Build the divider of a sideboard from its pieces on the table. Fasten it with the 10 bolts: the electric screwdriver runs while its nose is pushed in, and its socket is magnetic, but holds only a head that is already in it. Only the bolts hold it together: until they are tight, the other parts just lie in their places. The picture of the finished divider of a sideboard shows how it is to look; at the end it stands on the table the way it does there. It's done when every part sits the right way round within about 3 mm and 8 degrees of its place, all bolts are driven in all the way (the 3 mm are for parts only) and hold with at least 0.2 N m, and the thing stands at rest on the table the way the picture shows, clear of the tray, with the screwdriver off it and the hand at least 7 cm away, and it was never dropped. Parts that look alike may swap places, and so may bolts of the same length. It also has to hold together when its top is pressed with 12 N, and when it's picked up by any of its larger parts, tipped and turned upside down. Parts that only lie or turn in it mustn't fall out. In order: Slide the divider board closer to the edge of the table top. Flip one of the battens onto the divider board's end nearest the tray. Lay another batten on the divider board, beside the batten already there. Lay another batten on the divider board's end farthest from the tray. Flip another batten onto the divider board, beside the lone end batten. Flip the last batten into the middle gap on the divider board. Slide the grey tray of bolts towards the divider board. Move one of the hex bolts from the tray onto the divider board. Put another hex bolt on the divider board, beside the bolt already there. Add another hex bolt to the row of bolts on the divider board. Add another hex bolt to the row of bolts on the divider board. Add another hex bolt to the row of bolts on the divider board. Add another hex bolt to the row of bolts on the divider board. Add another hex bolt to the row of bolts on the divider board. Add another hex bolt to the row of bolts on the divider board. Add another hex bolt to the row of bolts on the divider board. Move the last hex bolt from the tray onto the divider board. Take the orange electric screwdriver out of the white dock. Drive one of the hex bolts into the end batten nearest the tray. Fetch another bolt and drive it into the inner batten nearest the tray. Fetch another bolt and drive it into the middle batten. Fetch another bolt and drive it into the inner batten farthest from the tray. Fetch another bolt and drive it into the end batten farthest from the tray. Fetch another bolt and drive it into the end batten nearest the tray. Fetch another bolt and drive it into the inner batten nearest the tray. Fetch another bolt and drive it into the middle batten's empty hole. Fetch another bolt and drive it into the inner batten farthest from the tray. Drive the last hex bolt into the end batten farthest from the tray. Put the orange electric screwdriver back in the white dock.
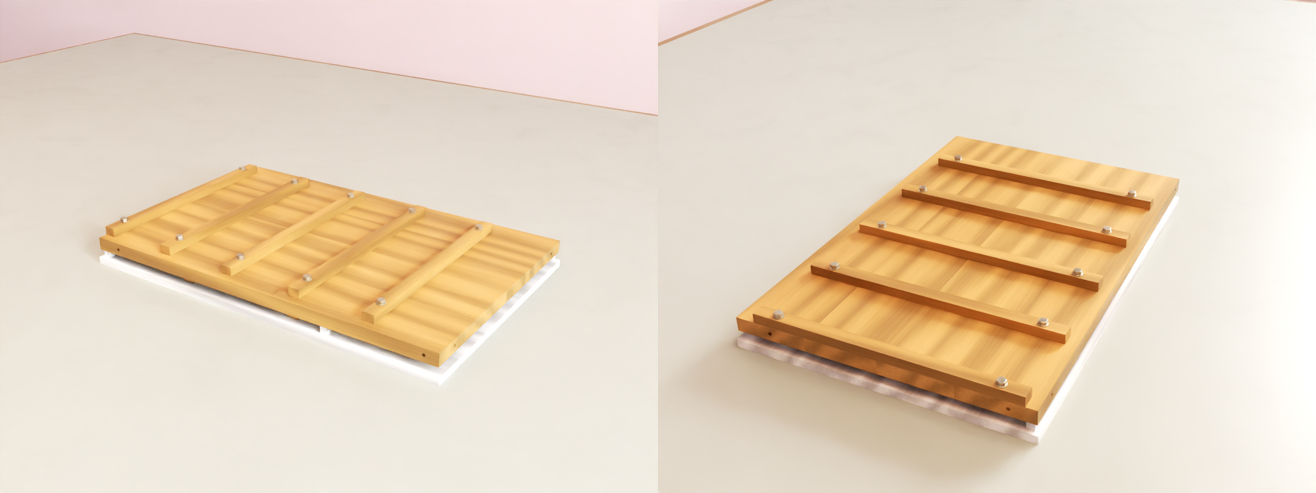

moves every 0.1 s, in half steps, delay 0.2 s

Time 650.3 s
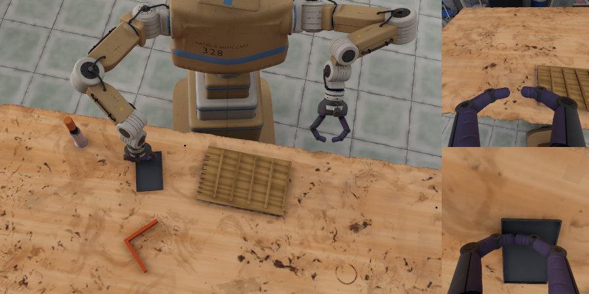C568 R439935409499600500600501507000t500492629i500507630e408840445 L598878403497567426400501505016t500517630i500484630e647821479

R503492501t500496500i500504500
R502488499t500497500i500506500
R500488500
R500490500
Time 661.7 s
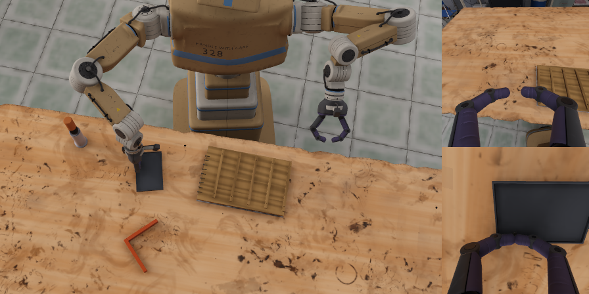C568 R437934409500600502505502400000t500492630i500506630e407841446 L598879403497567426400501505016t500517630i500484630e647821479

R530472505497462499500
R541482506495444498500
R551490508492430497500
R562494511492420497500e524486486
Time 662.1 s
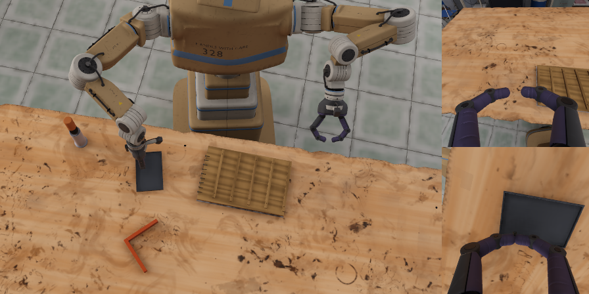C568 R442928410501600499526499403000t500492630i500506630e407838447 L598878403497567426400501505016t500517630i500484630e647821479

R565496514493416499500
R565494514492416497500
R565496514490414498500
R563498513488416499500i500497498e533490486
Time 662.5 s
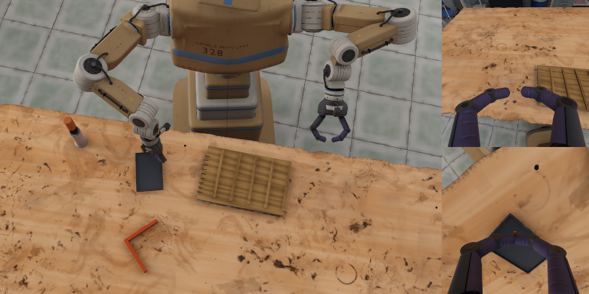C568 R455927412504600495576494435000t500492630i500506630e411835444 L598878403497567426400501505016t500517630i500484630e647821479

R564500512488416499500
R563498509489418501500
R561496510489418501500
R562496511488416499500
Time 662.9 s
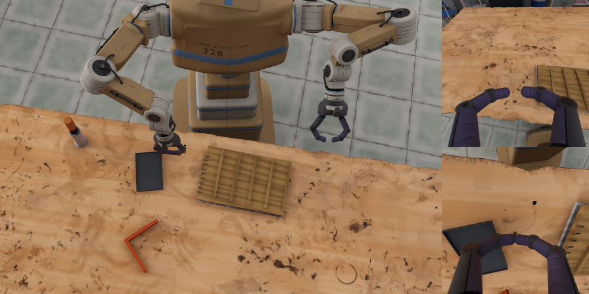C568 R469927413509599490599491494000t500492630i500506630e418833441 L598878403497567426400501505016t500517630i500484630e647821479

R562496511487416500500e538492487
R561496510487416500500
R561496510485416501500
R559496510485420501500
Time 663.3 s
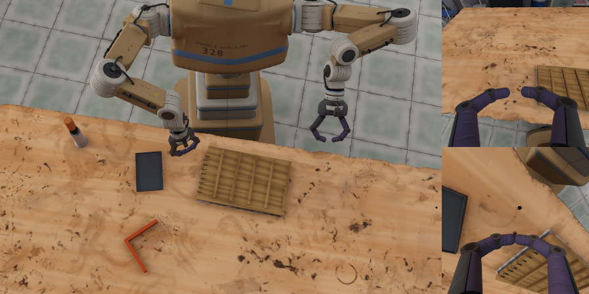C568 R483927415515598488583494555000t500492630i500506630e426832438 L598878403497567426400501505016t500517630i500484630e647821479

R556498510487426500500e541494493
R548504507488434499500
R534506505491452500500
R520508503493472499500
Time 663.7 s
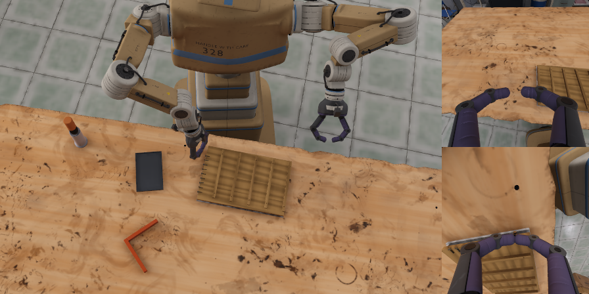C568 R496927416521597489539502592000t500492630i500506630e435830436 L598878403497567426400501505016t500517630i500484630e647821479

R508508503496486500500
R500506500
R498504501
hold
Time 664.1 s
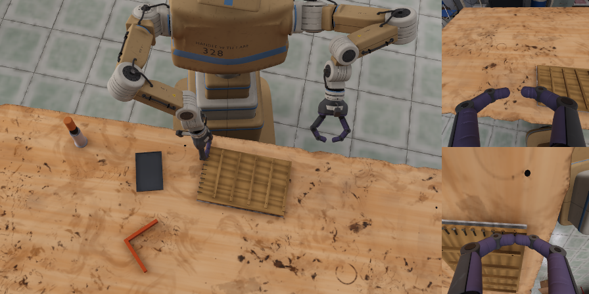C568 R500929416522597489520506598000t500492630i500506630e439831435 L598878403497567426400501505016t500517630i500484630e647821479

hold
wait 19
Rt500501500
hold
hold
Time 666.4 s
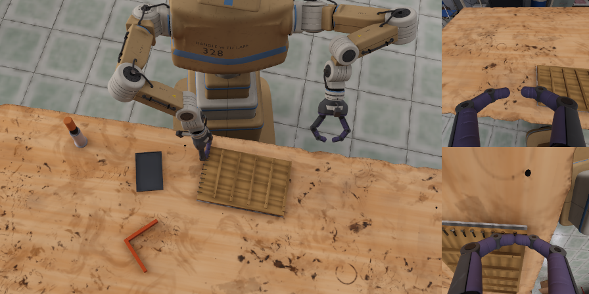C568 R500930416522597489520506598000t500492630i500506630e439832435 L598878403497567426400501505016t500517630i500484630e647821479

hold
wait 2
R497498499
hold
R497500499
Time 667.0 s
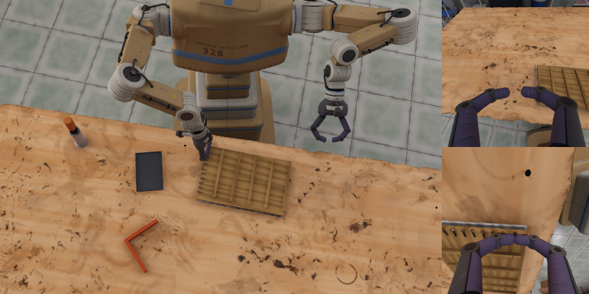C568 R500930416522597489520506598000t500492630i500506630e439832435 L598878403497567426400501505016t500517630i500484630e647821479

R500500500
Ri500498499
R501498502
R501496502
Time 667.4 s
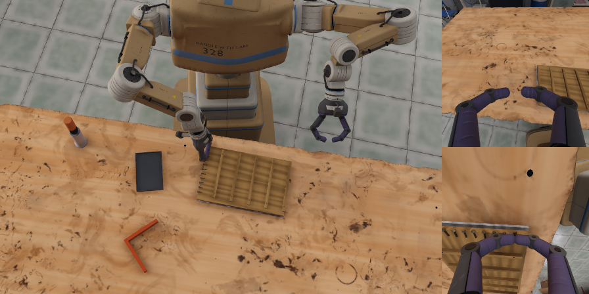C568 R500930416522597489521506598000t500492630i500506630e440832435 L598878403497567426400501505016t500517630i500484630e647821479

R501496502
R501498502
R501500502
R501498502
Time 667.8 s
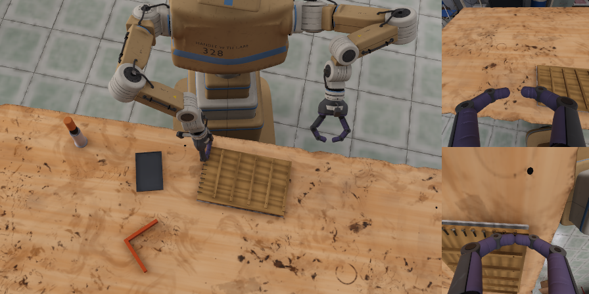C568 R501930416522597489521506598000t500492630i500506630e440832435 L598878403497567426400501505016t500517630i500484630e647821479

hold
hold
hold
hold
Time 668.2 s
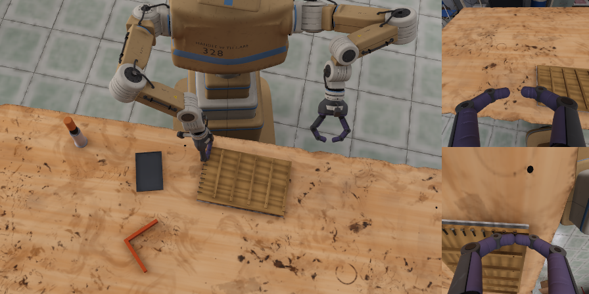C568 R501930416522597489521506598000t500492630i500506630e440832435 L598878403497567426400501505016t500517630i500484630e647821479

Ri500499499
Rt500501500i500499500
Rt500498500i500502500
Rt500496500i500503500
hold
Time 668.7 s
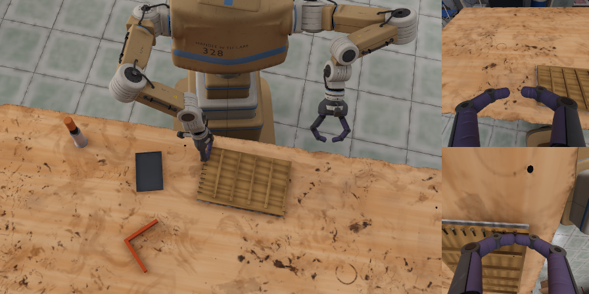C568 R501930416522597489520506598000t500492630i500506630e440832435 L598878403497567426400501505016t500517630i500484630e647821479

Rt500499500i500503500
hold
hold
Rt500499500i500501500
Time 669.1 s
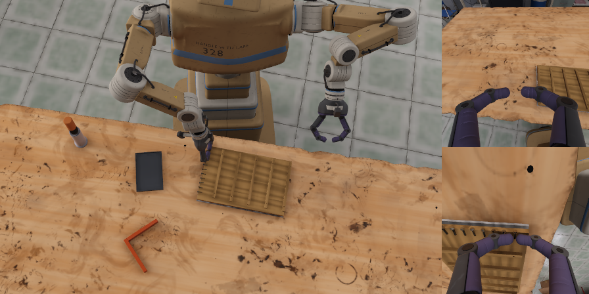C568 R501930416522597489520506598004t500489630i500509630e440832435 L598878403497567426400501505016t500517630i500484630e647821479

Ri500501500
R499496503i500502500
R499492503i500501500
R499486503t500499500i500501500
R496480502i500501500
R496476502t500499500
R498470501
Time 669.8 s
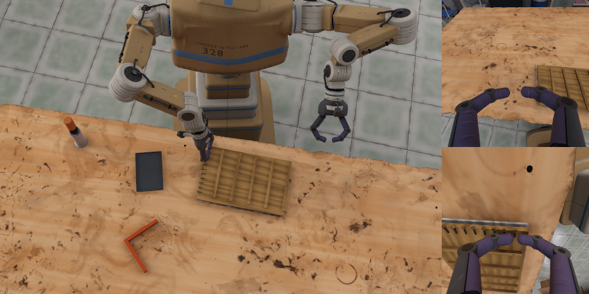C568 R501929416522597489520506598006t500488630i500511631e440832435 L598878403497567426400501505016t500517630i500484630e647821479

R498472501
hold
hold
hold
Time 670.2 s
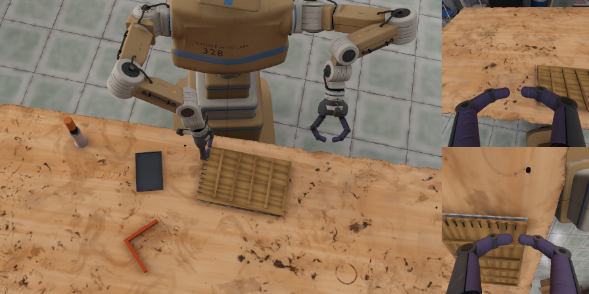C568 R501924416523597489520506598008t500487630i500512631e439828436 L598878403497567426400501505016t500517630i500484630e647821479

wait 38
R497496504t500497500i500503500
R494494501498496501500
R490490498496492504500t500494500i500506500
R485484496493486508500
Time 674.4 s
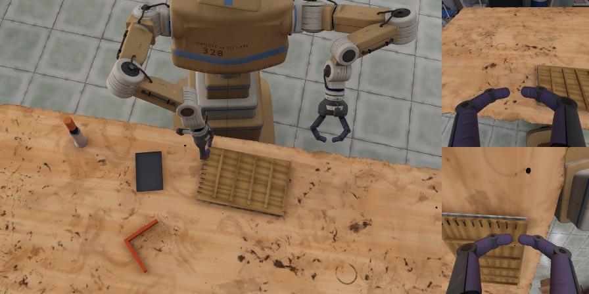C568 R501923416522597489520506598009t500487630i500513631e439828436 L598878403497567426400501505016t500517630i500484630e647821479

R479478495490480512500t500494500i500506500
R471474492488476513500i500505500
R467472492486472516500t500495500i500506500e505466515 L499498503
R467470492487470518500t500496500i500505500
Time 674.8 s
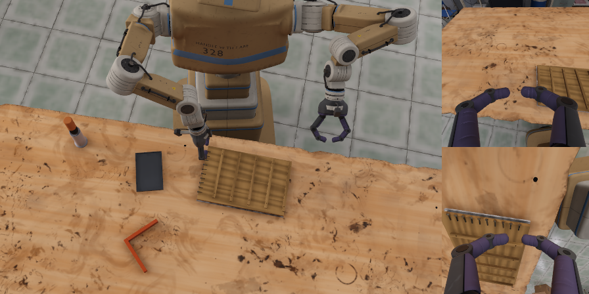C568 R498920414518597486510512599021t500481630i500518631e439825438 L598878403497567426400501505016t500517630i500484630e647821479

R469470491487470518500t500495500i500505500
R469472491486470516500t500495500i500505500
R468472489486472516500t500495501i500505500
R466470490484472517500t500495501i500505500 L496498500
